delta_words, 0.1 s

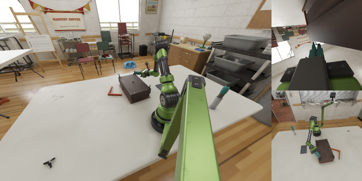R 3 433 882, -82 24 52, -53 0 -85, 6. Camera 561, 0 60 80, 100 0 0

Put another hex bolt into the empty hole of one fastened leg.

R down 2 near 1 tipaway 0 close 6
